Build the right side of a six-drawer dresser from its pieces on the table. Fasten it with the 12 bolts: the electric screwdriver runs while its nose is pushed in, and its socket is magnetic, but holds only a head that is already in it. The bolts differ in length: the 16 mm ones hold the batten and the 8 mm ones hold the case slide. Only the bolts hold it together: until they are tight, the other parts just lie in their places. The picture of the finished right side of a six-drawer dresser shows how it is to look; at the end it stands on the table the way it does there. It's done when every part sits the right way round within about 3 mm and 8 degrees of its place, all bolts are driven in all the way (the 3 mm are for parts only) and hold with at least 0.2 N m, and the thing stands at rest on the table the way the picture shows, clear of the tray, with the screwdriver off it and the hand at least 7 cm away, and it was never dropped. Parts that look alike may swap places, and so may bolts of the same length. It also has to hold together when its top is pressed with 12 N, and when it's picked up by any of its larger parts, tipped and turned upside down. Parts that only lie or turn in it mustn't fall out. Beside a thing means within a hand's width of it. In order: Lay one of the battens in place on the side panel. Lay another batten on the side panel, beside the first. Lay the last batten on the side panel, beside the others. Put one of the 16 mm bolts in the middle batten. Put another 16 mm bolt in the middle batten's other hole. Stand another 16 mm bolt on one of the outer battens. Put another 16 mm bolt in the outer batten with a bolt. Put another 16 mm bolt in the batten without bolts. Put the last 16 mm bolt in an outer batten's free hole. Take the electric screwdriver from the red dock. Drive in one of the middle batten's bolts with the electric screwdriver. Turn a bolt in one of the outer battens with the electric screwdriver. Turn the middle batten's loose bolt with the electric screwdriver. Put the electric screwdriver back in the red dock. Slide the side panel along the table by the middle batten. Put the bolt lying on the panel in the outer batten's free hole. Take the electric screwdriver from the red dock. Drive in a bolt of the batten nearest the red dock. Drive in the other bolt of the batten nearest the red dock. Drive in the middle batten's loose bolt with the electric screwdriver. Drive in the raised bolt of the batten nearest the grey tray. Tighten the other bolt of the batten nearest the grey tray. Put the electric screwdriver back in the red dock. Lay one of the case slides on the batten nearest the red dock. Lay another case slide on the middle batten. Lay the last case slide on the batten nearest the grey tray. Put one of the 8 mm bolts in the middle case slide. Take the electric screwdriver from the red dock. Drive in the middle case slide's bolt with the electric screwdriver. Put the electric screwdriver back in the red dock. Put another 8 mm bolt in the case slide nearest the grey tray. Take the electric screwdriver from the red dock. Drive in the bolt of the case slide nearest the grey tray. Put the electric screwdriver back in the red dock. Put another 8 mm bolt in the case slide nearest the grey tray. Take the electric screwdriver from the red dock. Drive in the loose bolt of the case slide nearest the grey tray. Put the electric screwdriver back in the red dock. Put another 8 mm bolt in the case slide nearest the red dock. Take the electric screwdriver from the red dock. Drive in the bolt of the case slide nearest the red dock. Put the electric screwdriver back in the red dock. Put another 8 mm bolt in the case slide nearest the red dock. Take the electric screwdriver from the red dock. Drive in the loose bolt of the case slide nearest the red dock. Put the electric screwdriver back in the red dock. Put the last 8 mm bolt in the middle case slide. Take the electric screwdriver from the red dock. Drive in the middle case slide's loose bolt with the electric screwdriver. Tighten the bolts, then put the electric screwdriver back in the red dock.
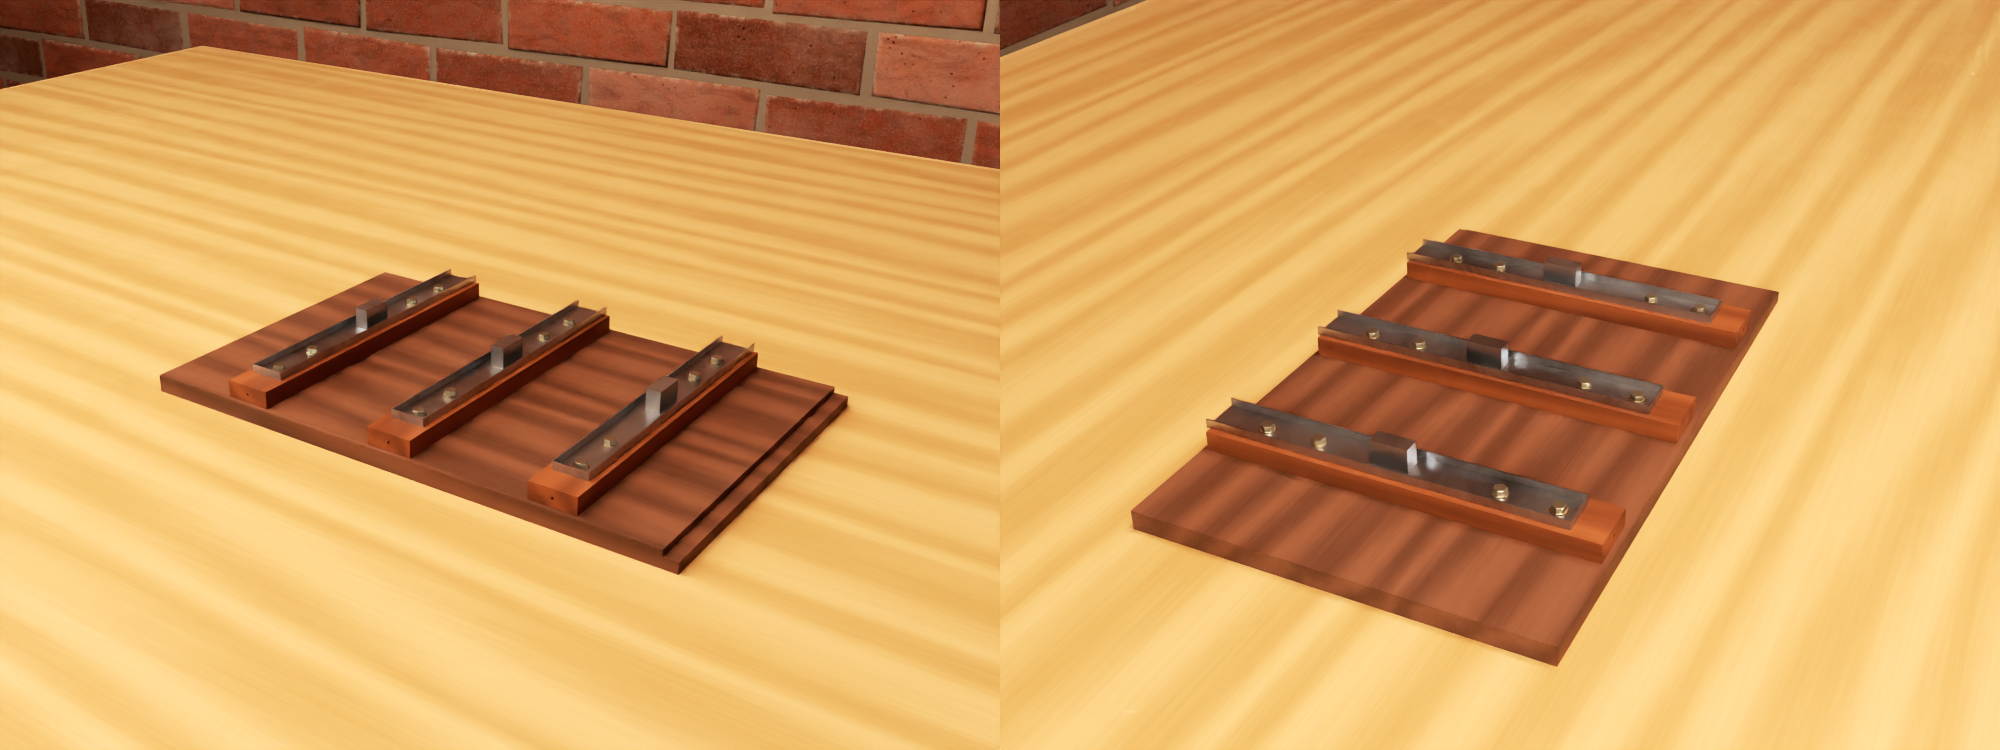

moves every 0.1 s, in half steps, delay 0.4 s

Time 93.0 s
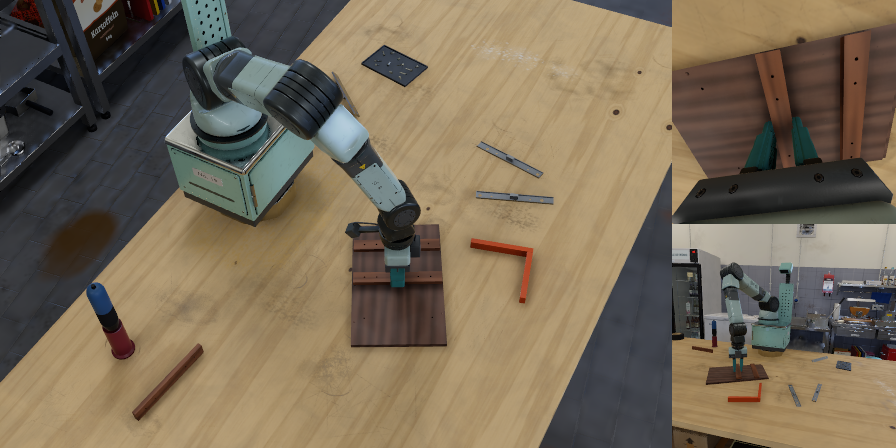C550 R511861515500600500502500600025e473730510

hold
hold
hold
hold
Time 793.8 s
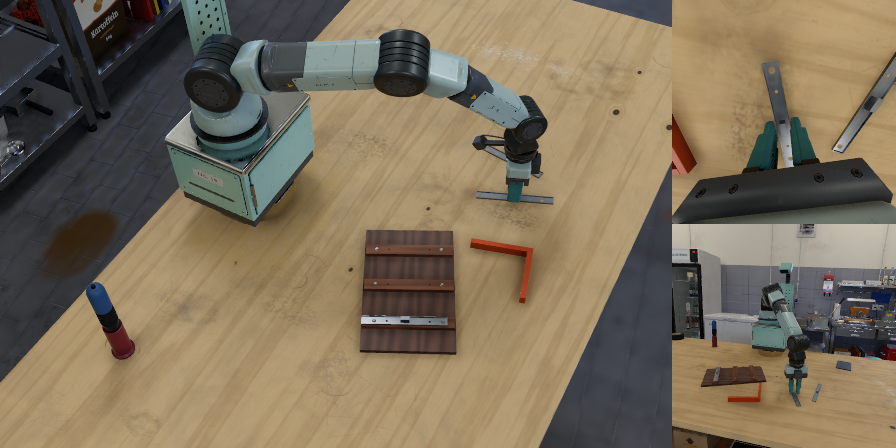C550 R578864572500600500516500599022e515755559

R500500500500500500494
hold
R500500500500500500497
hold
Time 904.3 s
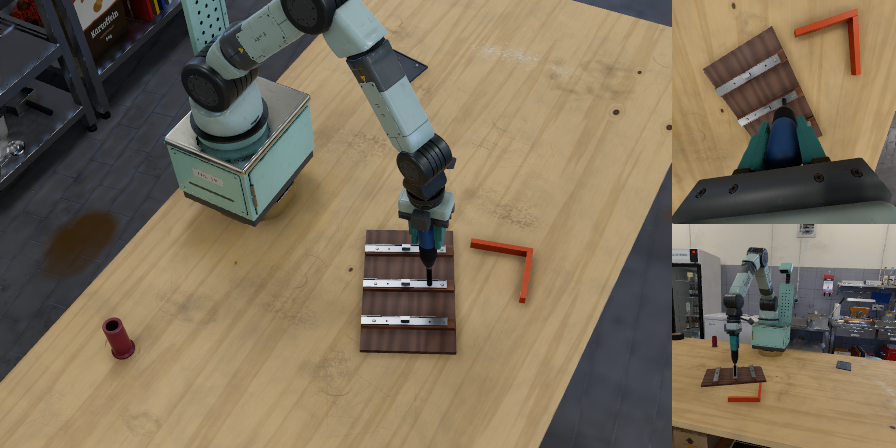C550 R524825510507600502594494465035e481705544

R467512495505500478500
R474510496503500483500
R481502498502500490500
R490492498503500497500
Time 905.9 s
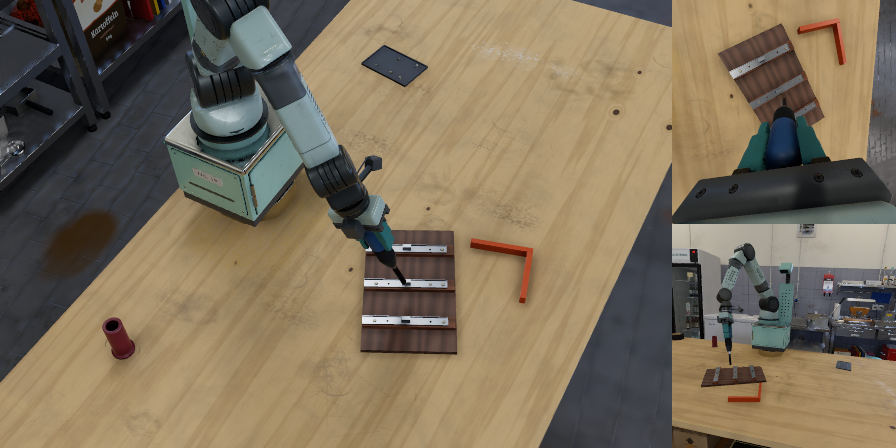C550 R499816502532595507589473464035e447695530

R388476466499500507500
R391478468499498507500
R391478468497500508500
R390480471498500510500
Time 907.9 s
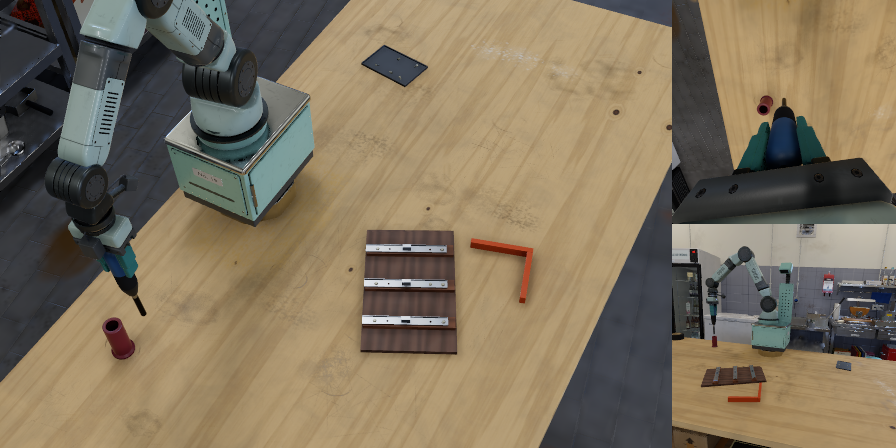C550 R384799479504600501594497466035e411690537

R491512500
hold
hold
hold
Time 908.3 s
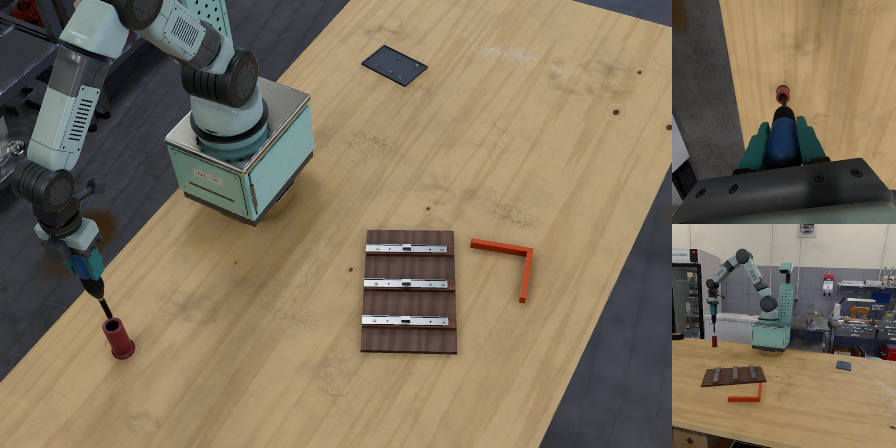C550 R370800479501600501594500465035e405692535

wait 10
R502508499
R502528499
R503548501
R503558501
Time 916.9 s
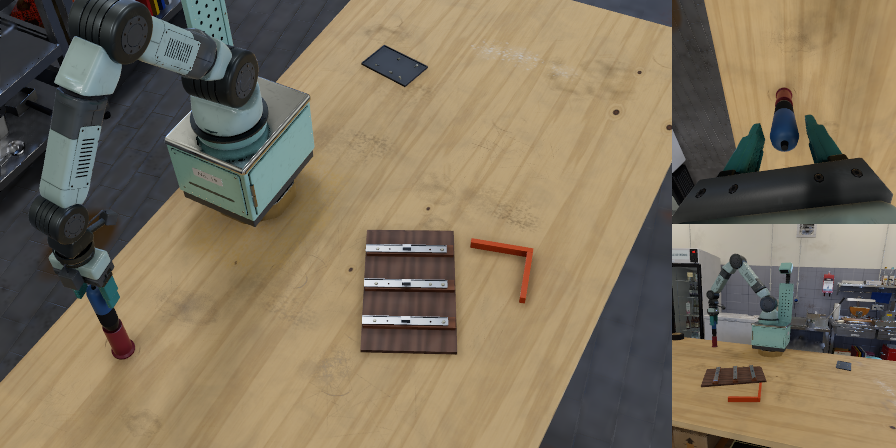C550 R370818479500600501594500465057e401699525

R606518454502492499500e536512473
R610518456502492499500
R608518466501492502500
R610520476501492502500
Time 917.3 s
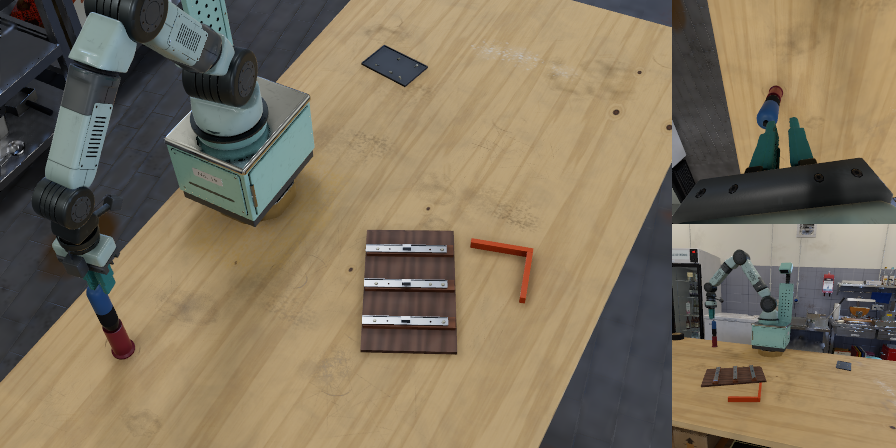C550 R379806475499600501594501467017e408695529

R612518484501492502500
R614518490502492499500
R616518493502492499500
R616518493502494499500
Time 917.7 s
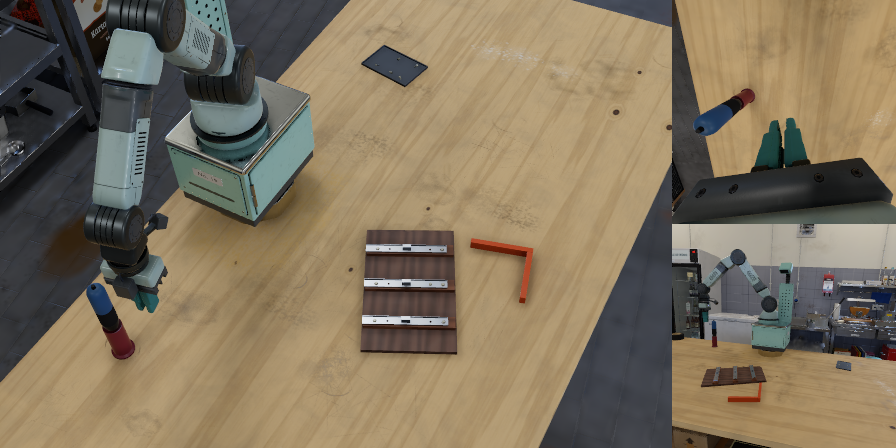C550 R401810466499600503596502473009e417697523

R613516492501492502500
R615518496501492502500
R613518506501492502500
R614518518502492499500
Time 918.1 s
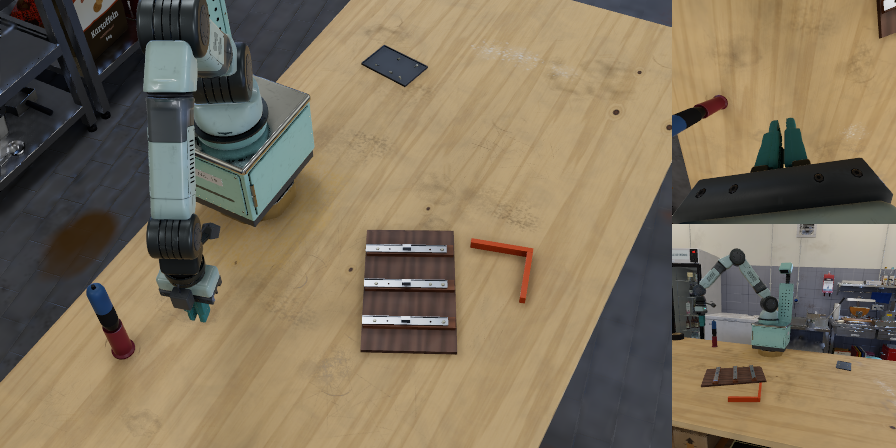C550 R424814463498600504598503478009e427699520

R610516529502492499500
R607516537500494500500e547508507
R605516542501494502500
R609516545503492501500
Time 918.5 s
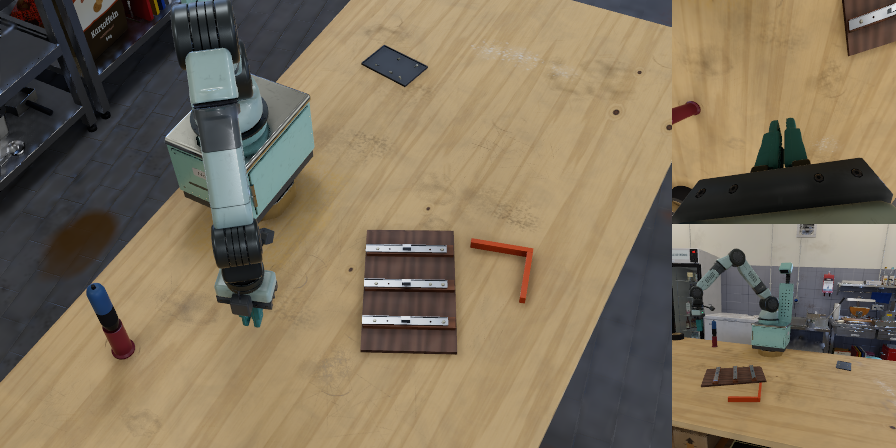C550 R447818462496600505599504483009e440702518

R609516545503492501500
R609518545500492500500
R604518545500492500500
R599516549502492499500
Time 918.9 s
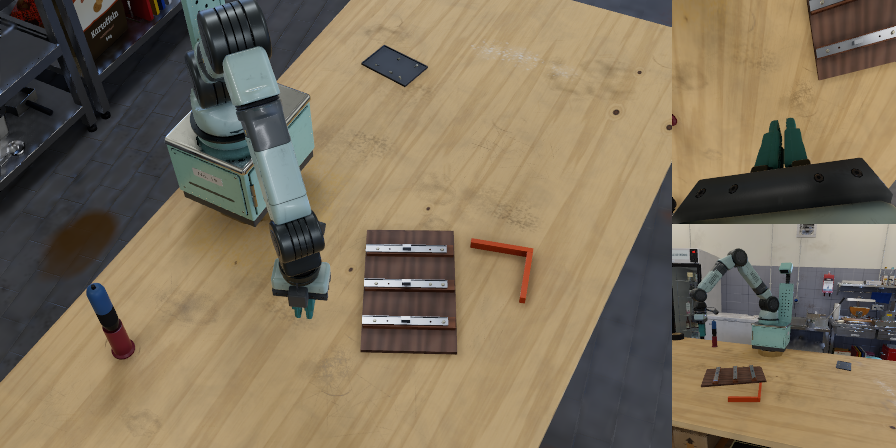C550 R470821469496600505599505488009e450704519

R596516557503492501500
R592518566501492502500
R583516576501492502500
R576516584500494500500
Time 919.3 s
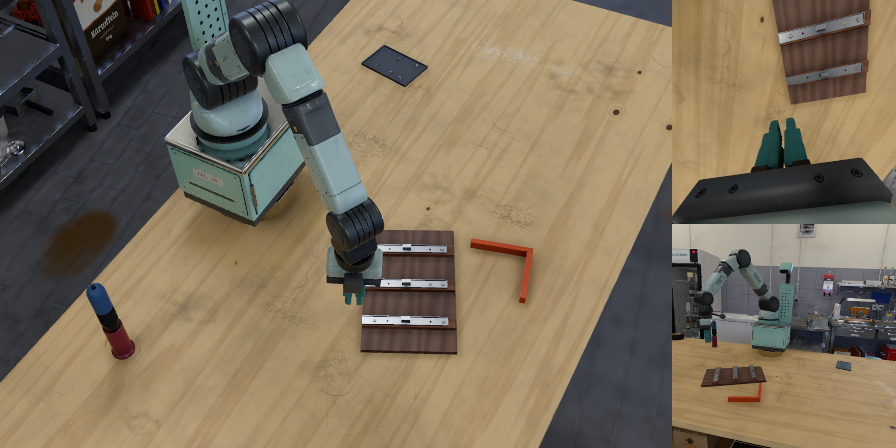C550 R492824478495600506600506494009e463707522

R575516587502494499500
R573518583503492501500
R574518585501492502500
R574518589501492502500
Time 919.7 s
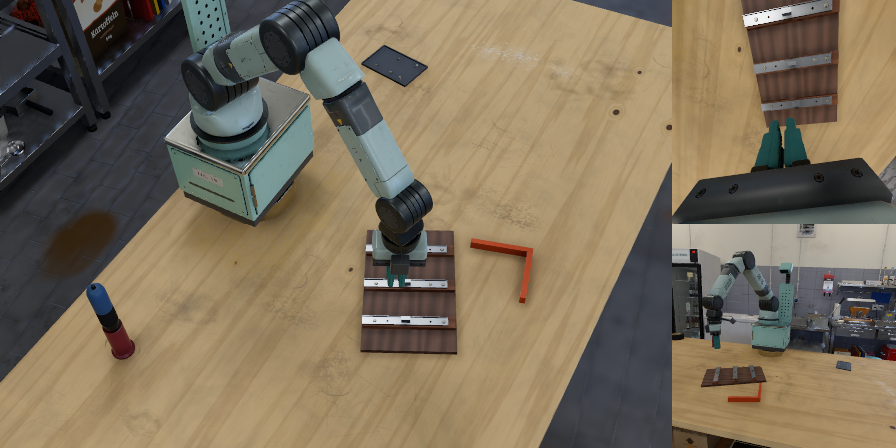C550 R511828491493600507600507500009e474711527

R571516588502494499500
R567516595503494501500
R559516601501492502500e538518544
R546518606501492502500
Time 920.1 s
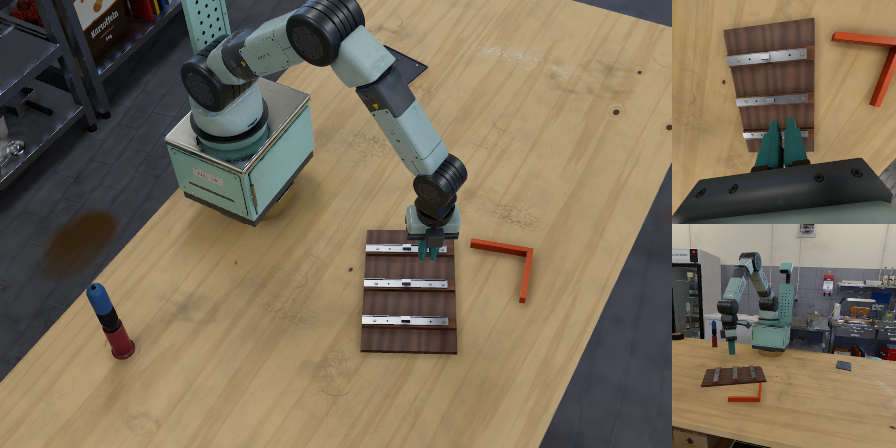C550 R527832509492599507600508505009e485714535

R536516607500492500500
R528514608502494499500
R522516611503494501500
R522516611501492502500
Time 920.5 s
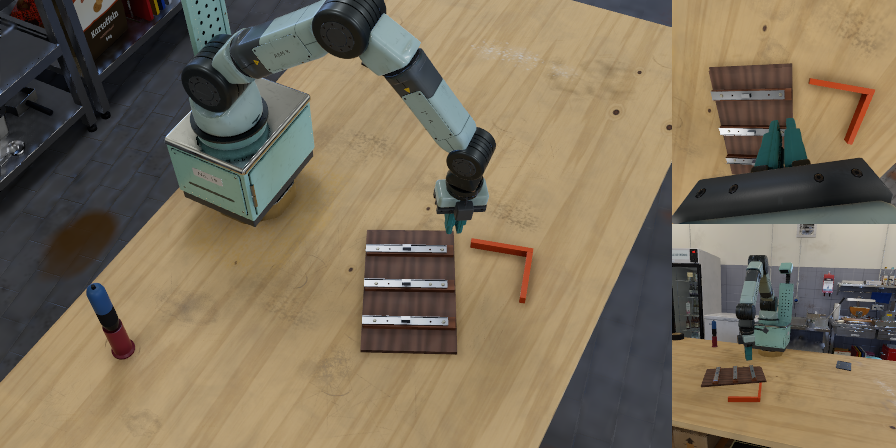C550 R540835528490599508599509510009e494718544

R523516613501492502500
R523514608501494502500
R522518611503494501500
R519518610502492499500
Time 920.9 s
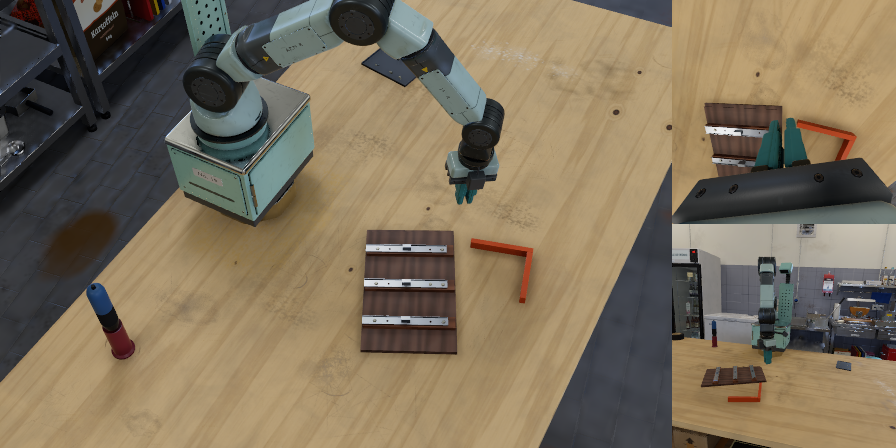C550 R547838550490599508598509515009e499719555

R509516612501492502500
R499516613501492502500
R487516616501494502500
R480516610500494500500
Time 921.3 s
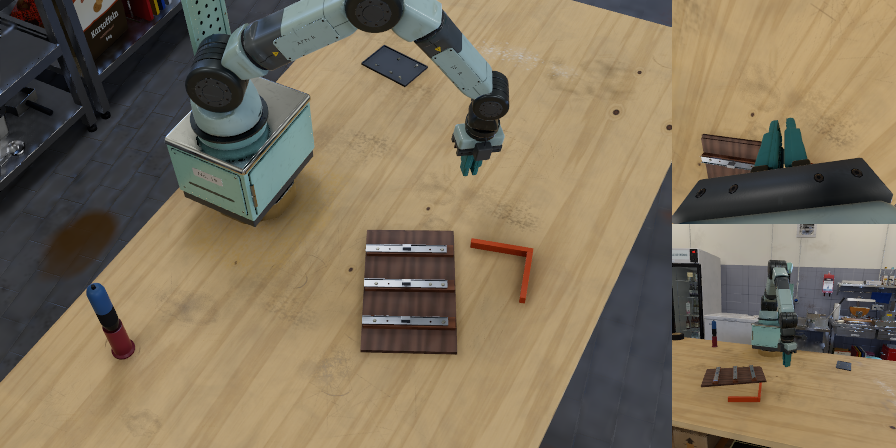C550 R552842573488599508597510520009e504723568

R475514615501492502500
R473514614503492501500
R473516614503494501500e496516559
R472516612501494502500
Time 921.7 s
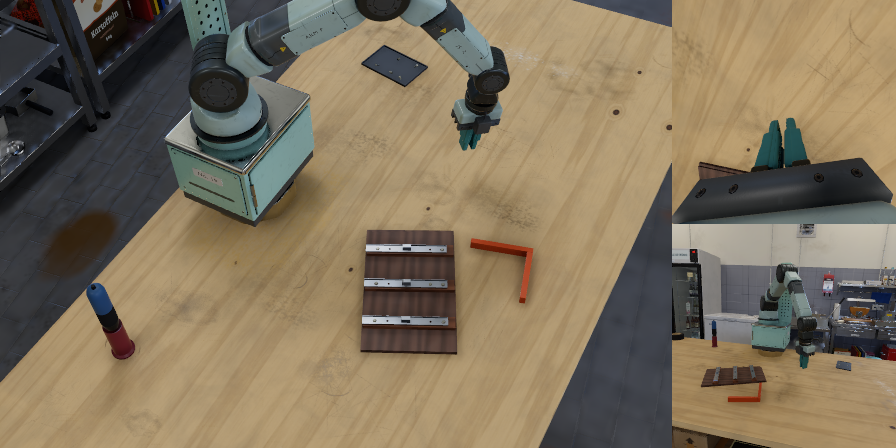C550 R553845596486599508596511525009e507726582

R468516613501492502500
R464514609501492502500
R454514607501494502500
R447514601502494499500
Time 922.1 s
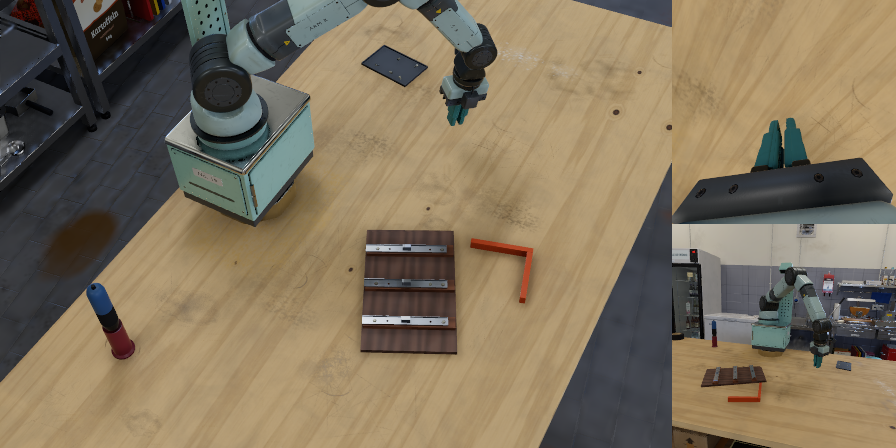C550 R548848620485599508595512530009e506729595

R439514598502494499500
R438514590501494502500
R441514587501494502500
R447514577501494502500
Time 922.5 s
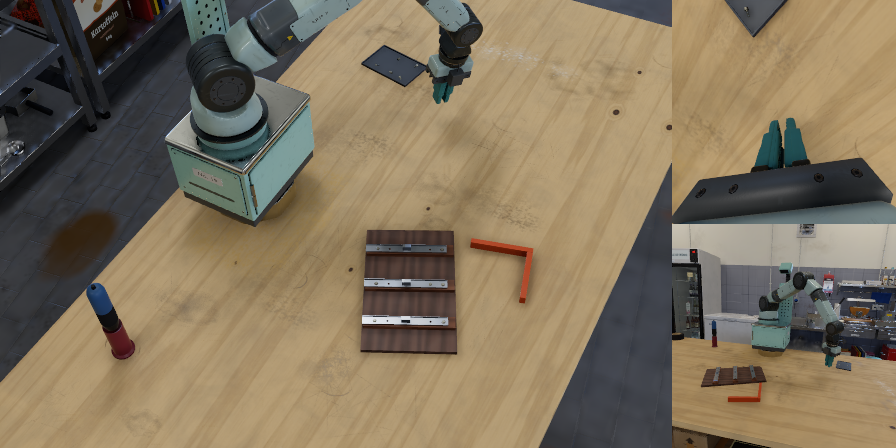C550 R540851642483598507593513535009e504733609

R456512562501494502500
R466514546
R481520526
R491520513
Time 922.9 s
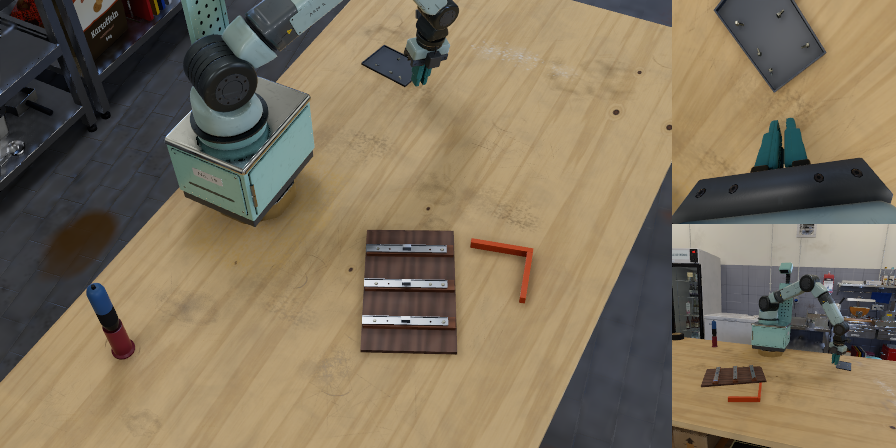C550 R528854662482598507591514539009e499735621

hold
hold
R500500500
hold
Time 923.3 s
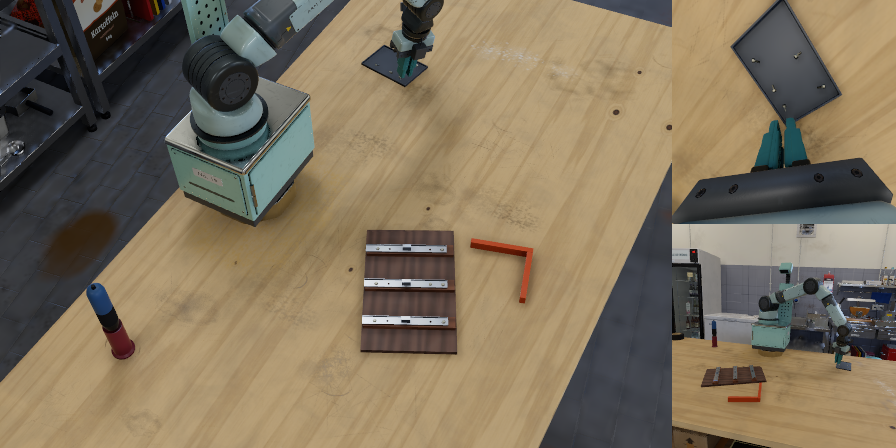C550 R521857672481598507590514541009e496739628

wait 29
R496502511500498500500e502506499
R491506524
R486508533500496500500
R484508532
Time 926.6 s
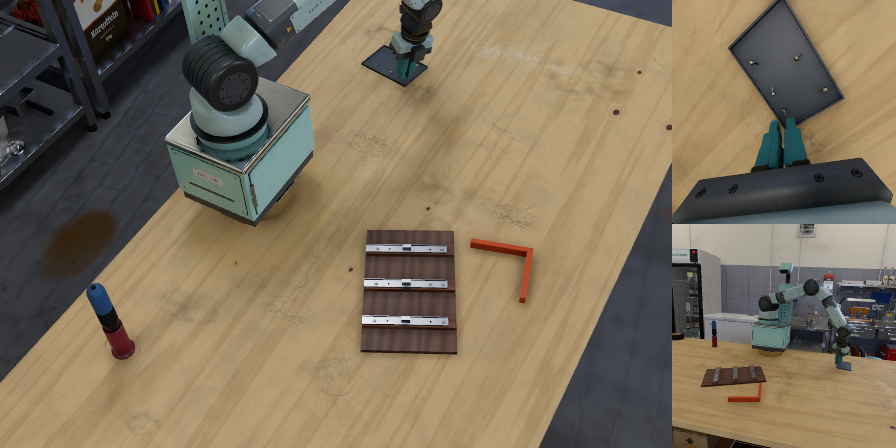C550 R521859673481598507590514541009e496740629

R487510526
R492512517
R498514510
R499514503
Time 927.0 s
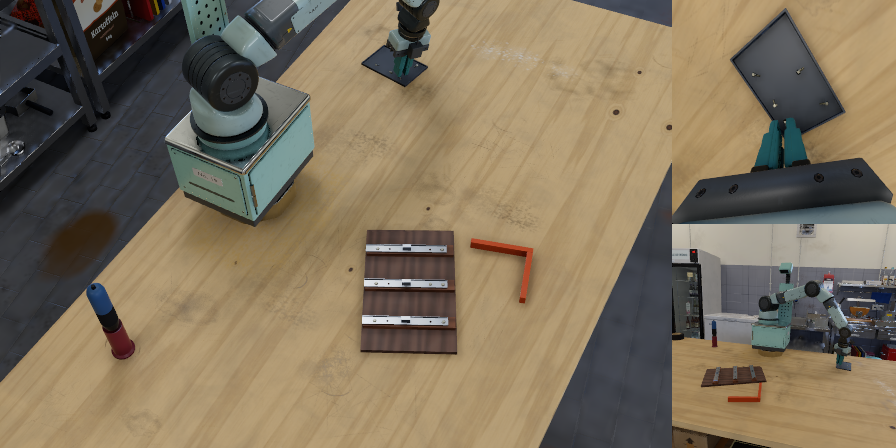C550 R519860677481598507589514543009e495742631

R500512500
hold
hold
hold
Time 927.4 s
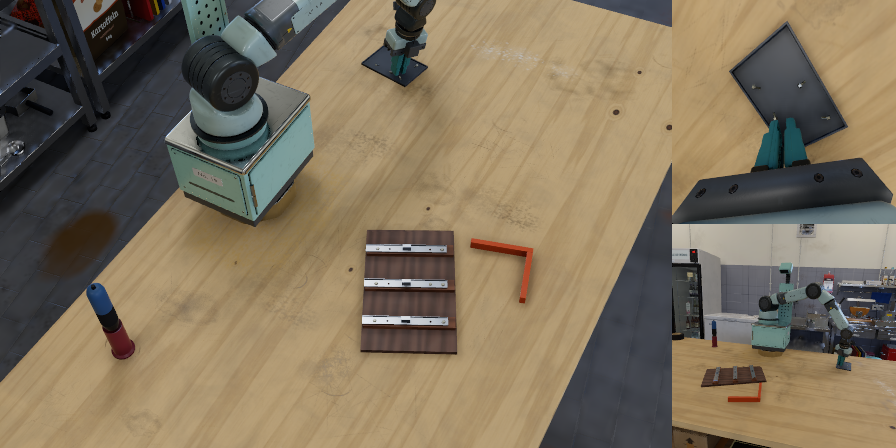C550 R518862680481598507589514543009e494744633

hold
hold
R498500501
R498502501
R498502501502498499500
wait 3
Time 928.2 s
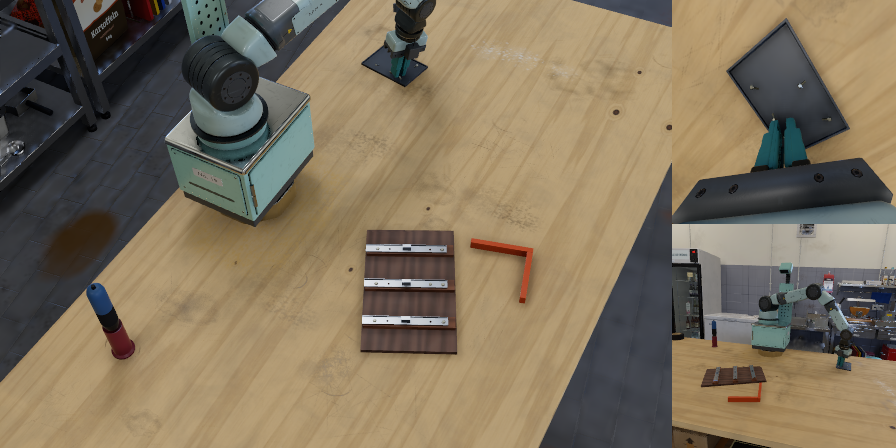C550 R518864680481598507589514543009e495746633

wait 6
R502500499
hold
hold
R500500500500500500503
R500500500500500500503
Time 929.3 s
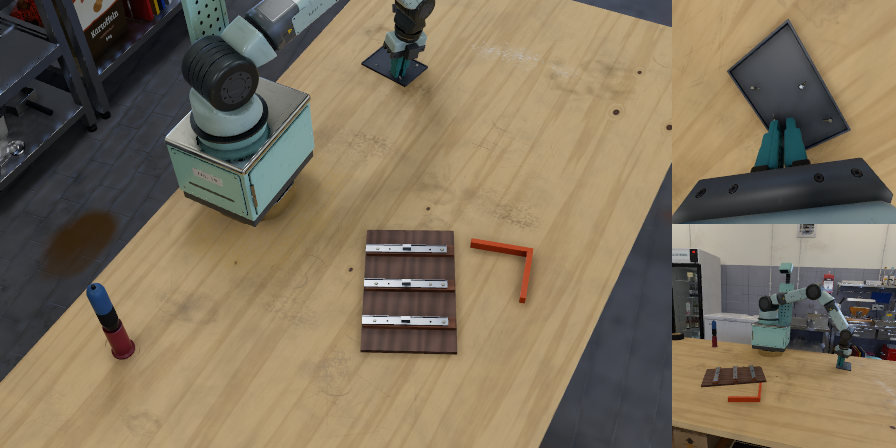C550 R517864681482598507589513544009e495745633

R500500500500500500497
R500500500500500500495
R500500500500500500497
hold
hold
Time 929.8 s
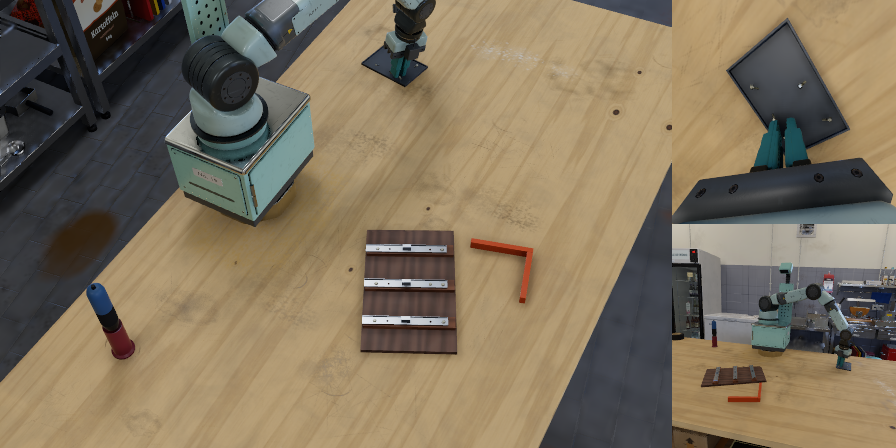C550 R518864680482598507589513544012e495746633

hold
hold
hold
hold
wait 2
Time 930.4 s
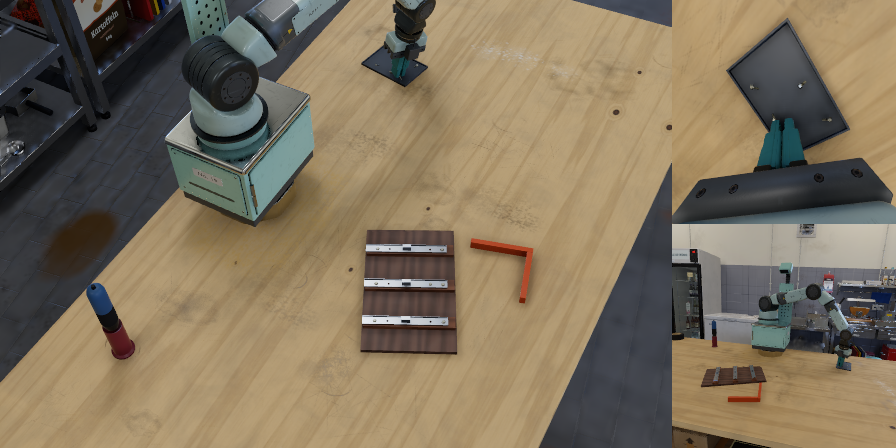C550 R518864680482598507589513544005e495746633

hold
hold
hold
hold
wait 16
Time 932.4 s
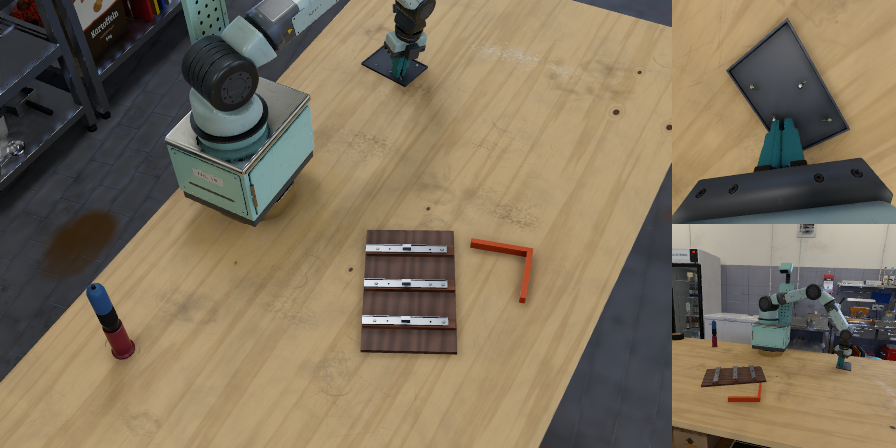C550 R518864680482598507589513544005e495746633

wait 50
R499484498
R499468494500498500500
R506458475505488502500
R514462454511474506500
R522466428516462510500
R524468412519454513500
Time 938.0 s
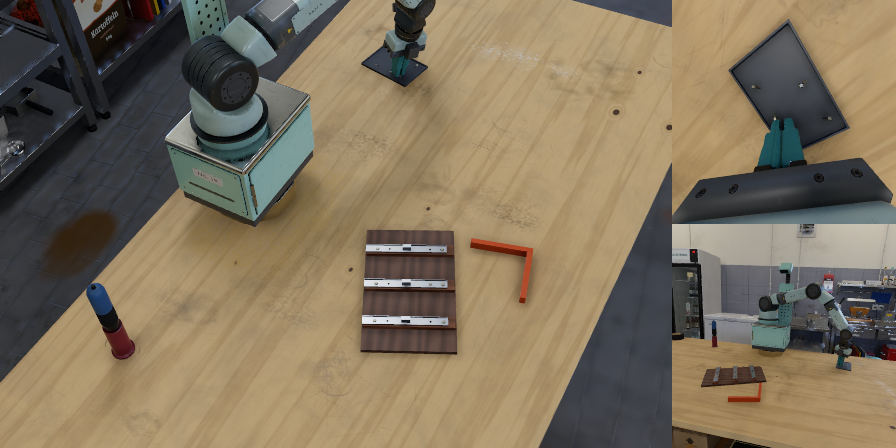C550 R517862680482598507589513544005e495745633

R526470402520450515500
R526472398519448518500
R523474393518446520500
R520476394517448523500
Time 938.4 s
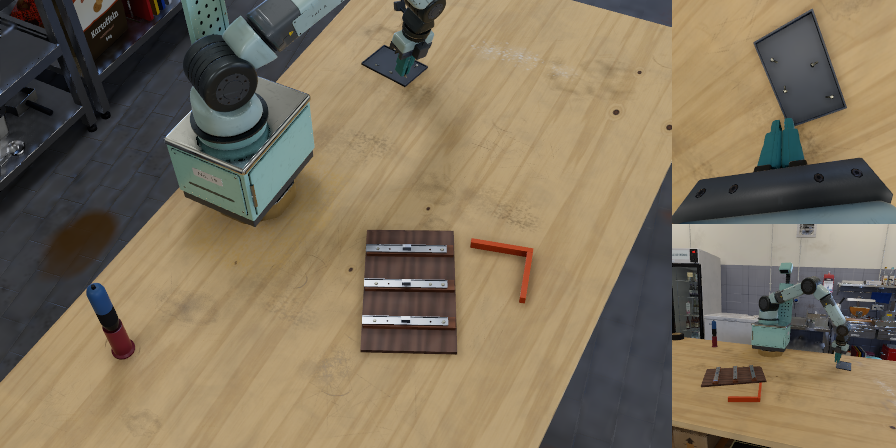C550 R520854669475596511577513562005e499738622

R521478387515446524500
R516482387512444525500
R515486388508444527500
R515486383504442529500
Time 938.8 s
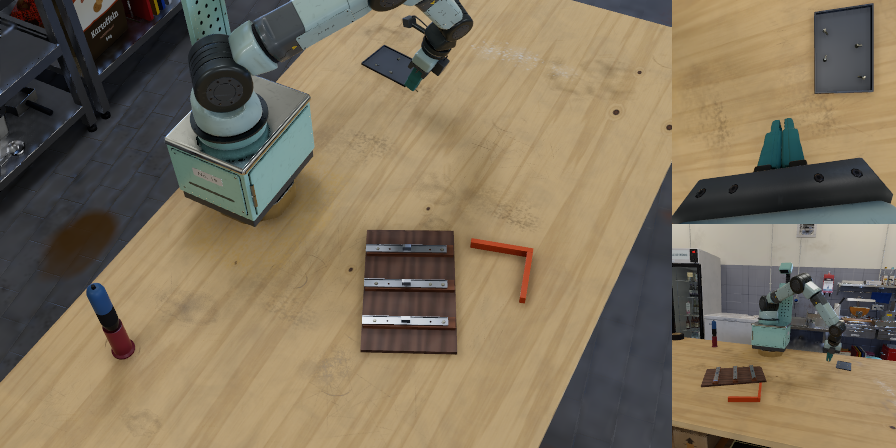C550 R525848648460591512548510587005e508737601

R512488382503442530500
R510488381501442530500
R509492379496440530500e512542488
R509492379492440530500
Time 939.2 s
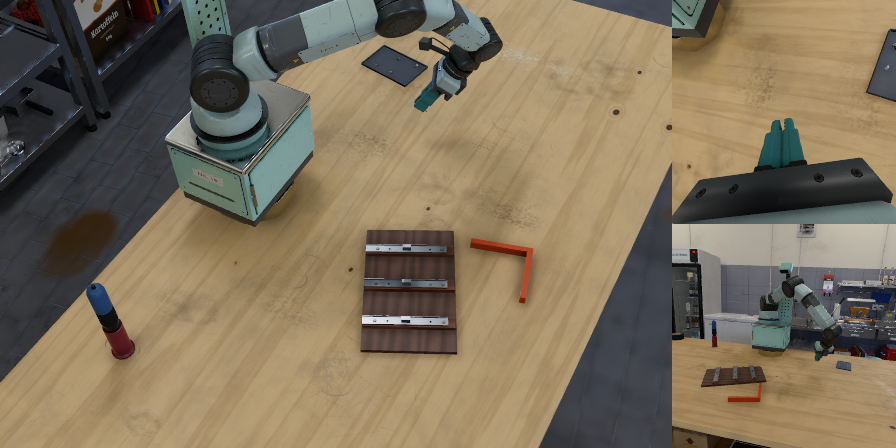C550 R529845625441581500509506599005e513743588

R506496378488440527500
R506500378486440526500
R503502378481438526500
R503504378479438525500
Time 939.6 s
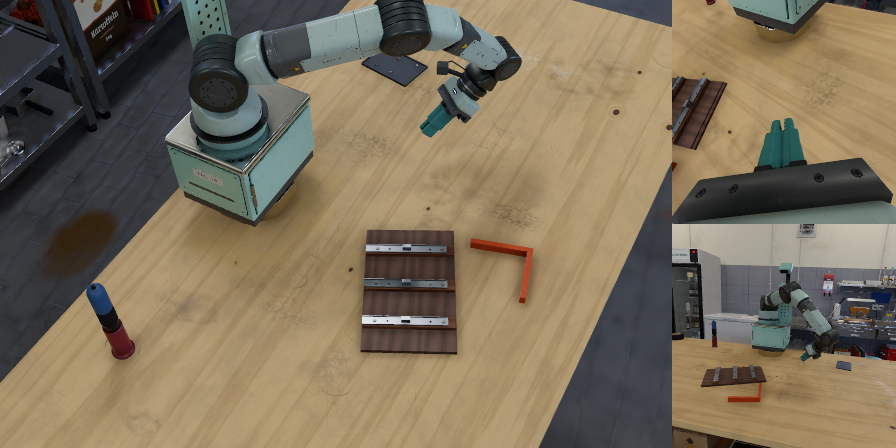C550 R530843600431567474467503594005e516751583

R502506378477438522500
R501510381475438518500e500500500
R499512386474440514500
R496516385473442512500
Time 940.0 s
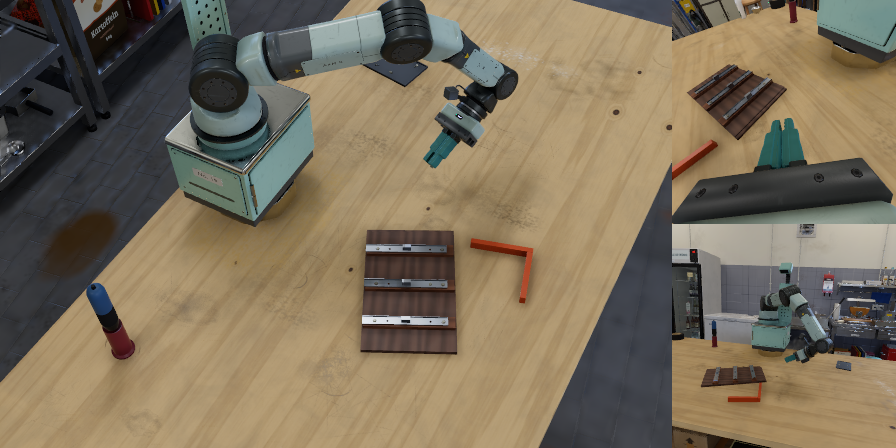C550 R531842575438549440431501572005e517755583

R496520401476448509500
R494524415480454505500
R495530436484464503500
R498536457489474501500
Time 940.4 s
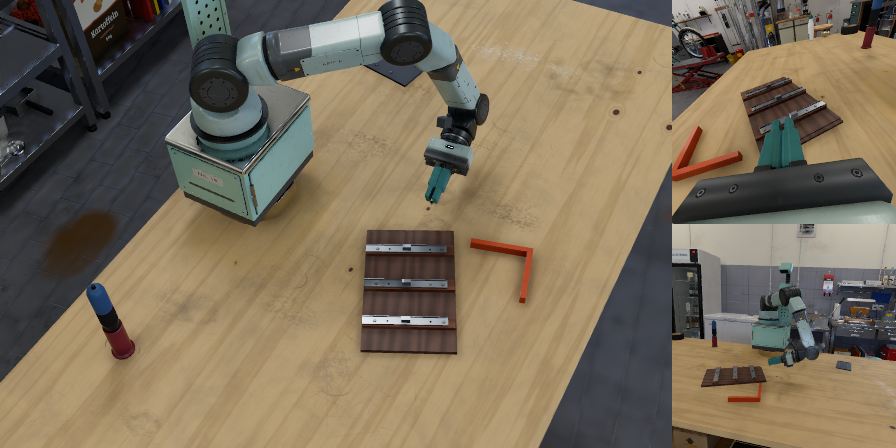C550 R530844551464529411407500538005e517755583

R500536480
R499530494497494499500
R500516500
R498508501
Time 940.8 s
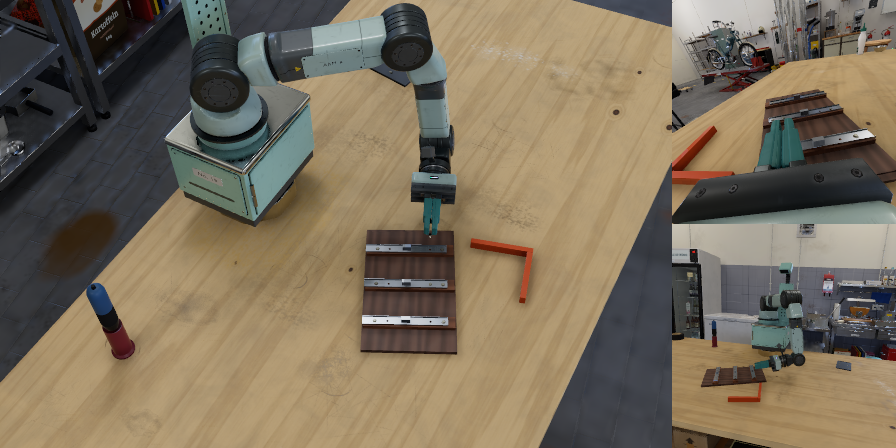C550 R528850534490515402401499510005e517760584

hold
hold
hold
hold
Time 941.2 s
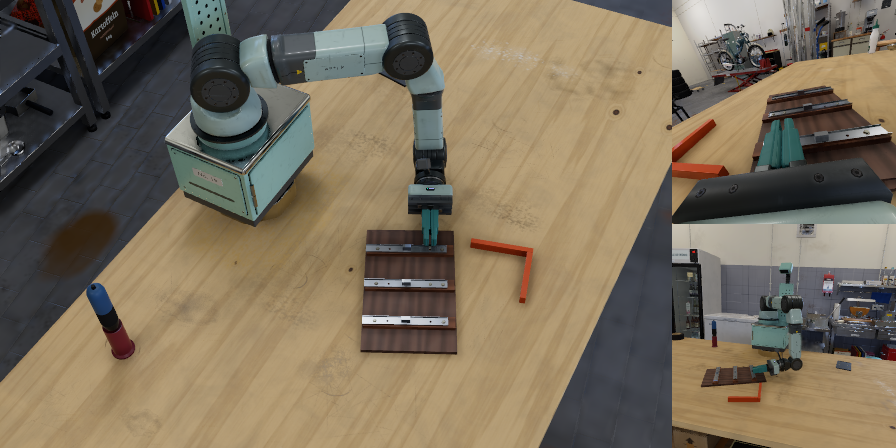C550 R528855533494513401400500506005e518766586

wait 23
R500502500
R501504502
R503506501
hold
R499504498
R499504498
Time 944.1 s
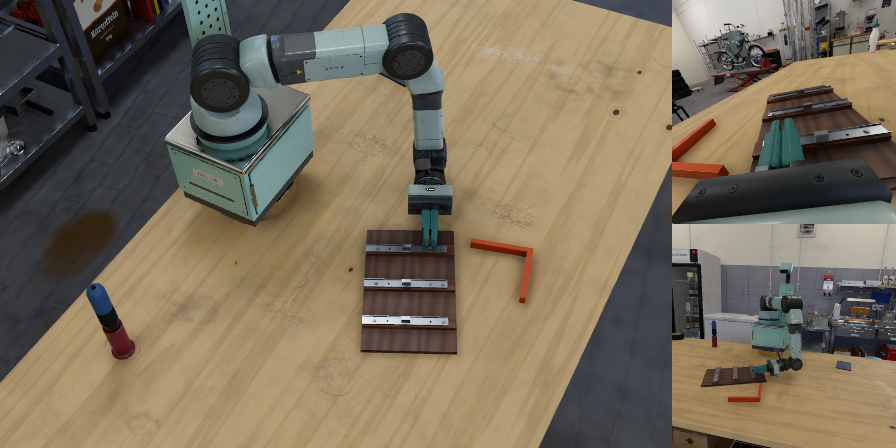C550 R528855533494513401400500506005e518766586

R499506498
R500504500
R498504501
R501504502
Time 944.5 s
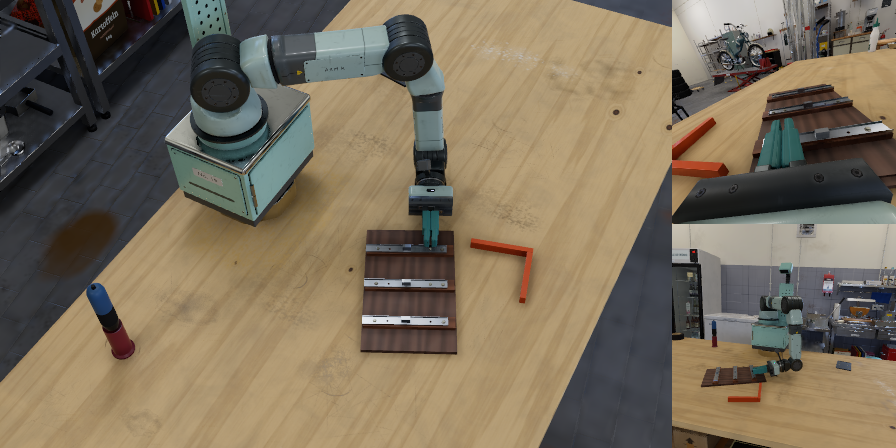C550 R528856533494513401400500506005e518767586

hold
R500502500
hold
hold
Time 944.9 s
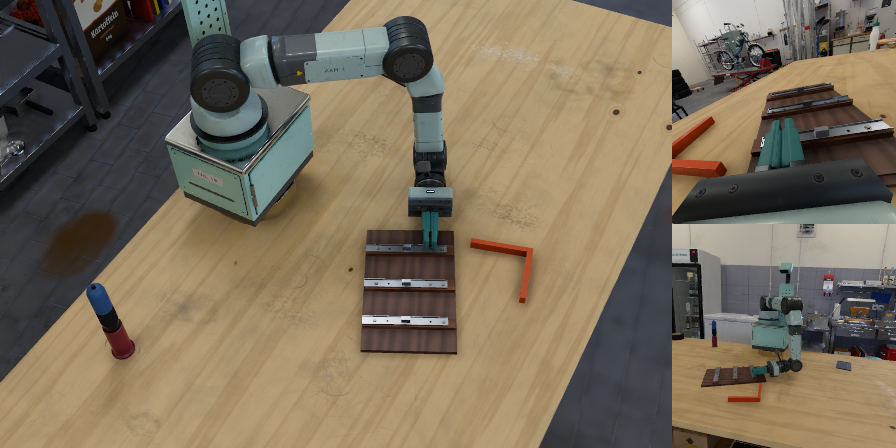C550 R528857533494513401400500506005e518768586

hold
hold
hold
hold
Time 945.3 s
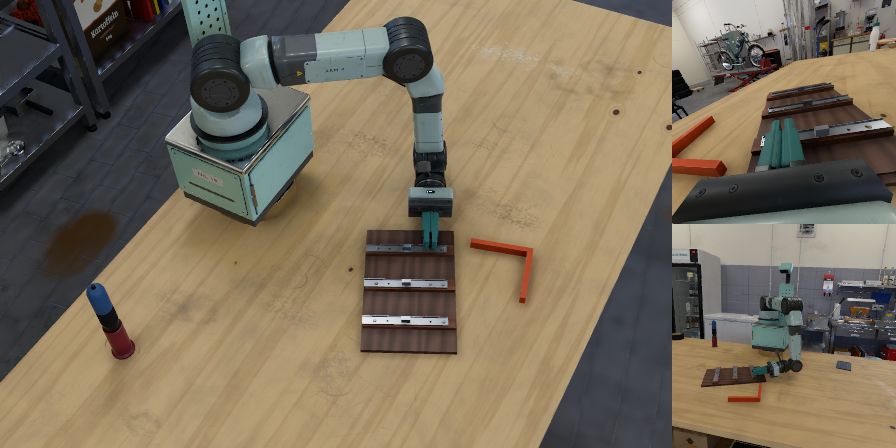C550 R529857533494513401400500506004e518769586

hold
hold
hold
hold
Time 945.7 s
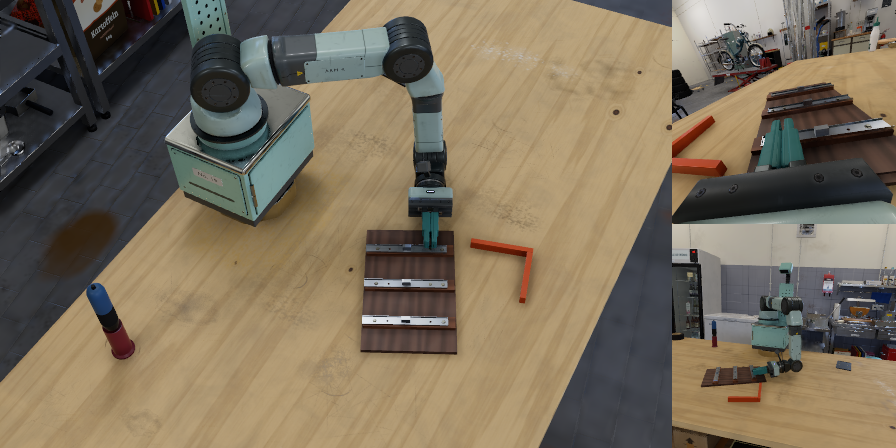C550 R529857533494513401400500506004e518769586

hold
R502502499
R504502498
hold
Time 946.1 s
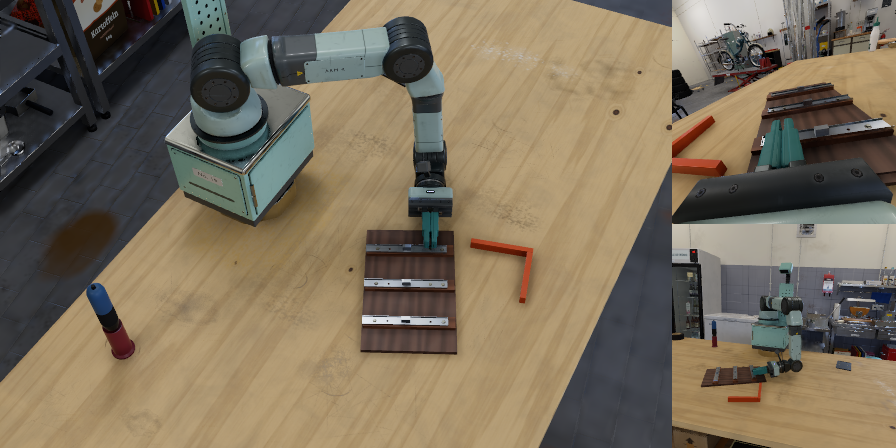C550 R529857533494513401400500506004e518769586

hold
hold
hold
hold
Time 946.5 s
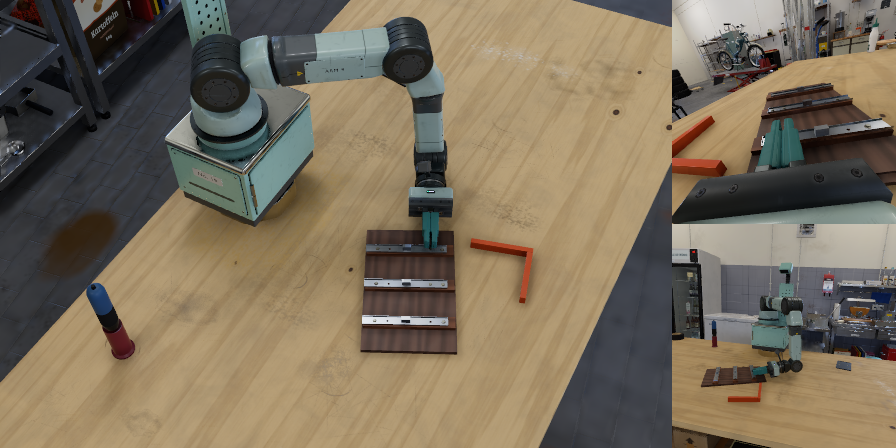C550 R529857533494513401400499506004e518769586

R502502499
R498502501
R496502502
hold
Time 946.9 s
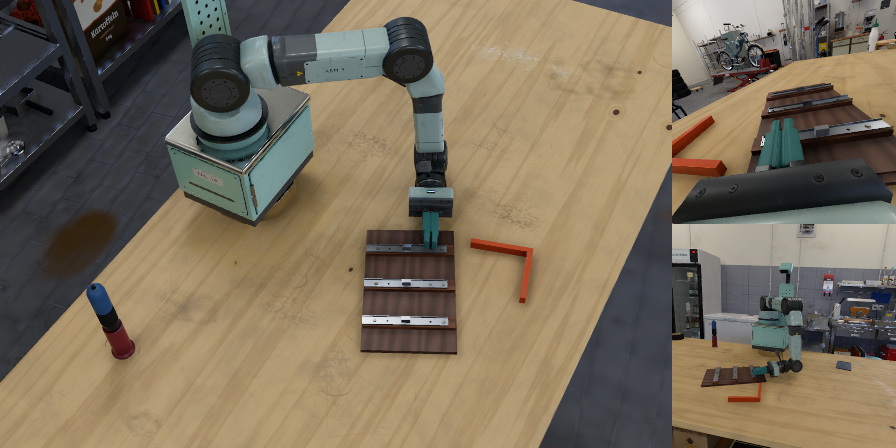C550 R529857533494513401400499506004e518769586

hold
hold
hold
hold
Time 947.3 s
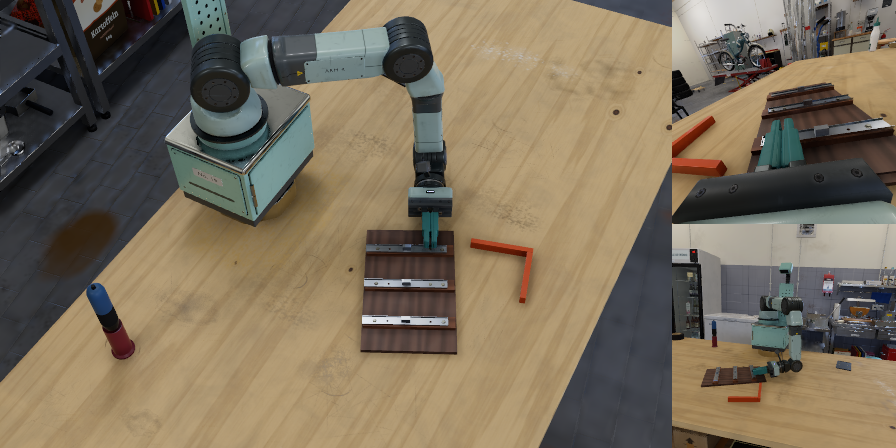C550 R528857533495513401400500505004e518769586

hold
R498502501
hold
R500502500
